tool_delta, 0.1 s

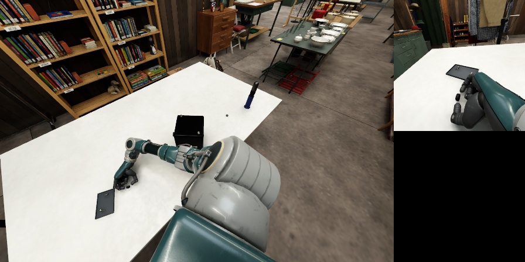R -350 711 184, 28 75 -60, -87 -7 -49, 16, tips 17 25 107, 17 68 108, 7 44 74, -10 40 66, -22 39 60. Base. Head -64 52. Camera 714, 0 79 61, 100 0 0

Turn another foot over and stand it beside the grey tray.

R500500501500500500500t500499500i500500500m500500499r500500500l499500501
